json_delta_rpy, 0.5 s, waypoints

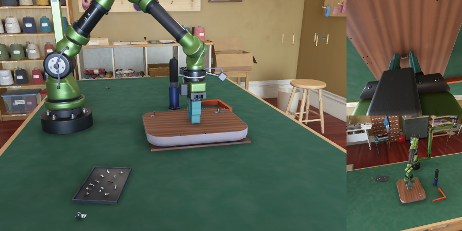R 416 -148 51, 0 0 -100, -5 100 0, 28. Camera 200 -1078 375, 15 94 -32, 99 -16 -1

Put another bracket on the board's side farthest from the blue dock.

{"arm": {"position": {"x": 0.6, "y": 0.4, "z": -1.0}, "grip": 0.18}}
